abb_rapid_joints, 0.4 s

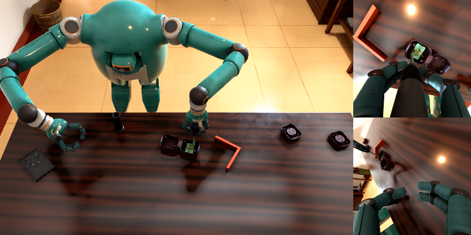R joints 77 68 -52 91 -63 63 -95, 551 -146 912, 5 69 -72, 60 -60 -53, 20, tips 0 -19 129, 12 18 131, -12 18 131. L joints 82 81 -56 103 -86 93 -38, 479 330 900, -6 0 -100, 19 -98 -1, 23, tips 0 21 145, 12 -17 146, -12 -22 146. Torso joints 424. Base. Camera 1258 241 1935, -64 1 -77, 0 100 1
T_ROB_R: MoveAbsJ [77.3,68.0,-52.0,90.9,-62.6,62.6,-95.5], vmax, fine, tool0;
T_ROB_R: g_MoveTo 20.3;
T_ROB_R: Set_thumb [0.0,-19.4,129.5];
T_ROB_R: Set_index [11.5,17.9,130.8];
T_ROB_R: Set_middle [-11.5,18.0,130.7];
T_ROB_L: MoveAbsJ [81.6,80.8,-55.7,102.5,-85.7,92.6,-37.9], vmax, fine, tool0;
T_ROB_L: g_MoveTo 23.4;
T_ROB_L: Set_thumb [0.0,21.0,145.1];
T_ROB_L: Set_index [11.5,-17.1,146.1];
T_ROB_L: Set_middle [-11.5,-22.0,146.2];
Set_torso [423.7];
Set_base [0.0,0.0,0.0];

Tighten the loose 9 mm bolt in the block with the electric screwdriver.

T_ROB_R: g_MoveTo 20.4;
T_ROB_R: Set_thumb [0.0,-19.8,129.2];
T_ROB_R: Set_index [11.5,17.6,131.0];
T_ROB_R: Set_middle [-11.5,18.5,130.8];
T_ROB_L: MoveAbsJ [81.7,80.8,-55.7,102.6,-85.6,92.7,-37.8], vmax, fine, tool0;
T_ROB_L: g_MoveTo 8.3;
T_ROB_L: Set_thumb [0.0,3.9,138.1];
T_ROB_L: Set_index [11.5,-3.7,141.0];
T_ROB_L: Set_middle [-11.5,-6.1,140.3];
Set_base [0.0,0.1,0.0];
